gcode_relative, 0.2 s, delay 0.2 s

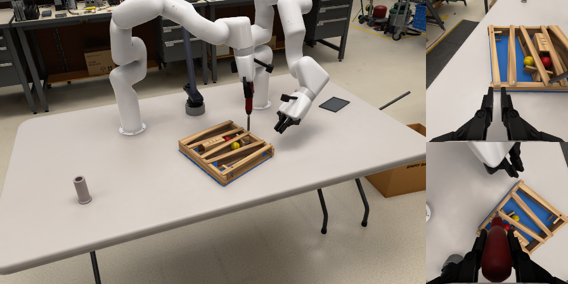R 368 131 249, 9 11 -99, 84 -55 1, 34. L 483 224 119, 23 -76 -60, -95 -30 1, 12. Camera 1566 -414 833, -81 26 -53, 33 94 -4

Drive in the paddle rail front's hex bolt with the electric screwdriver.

T1 G91 G1 X0.3 Y-1.0 Z-2.7 A0.0 B0.0 C0.0 S0.0
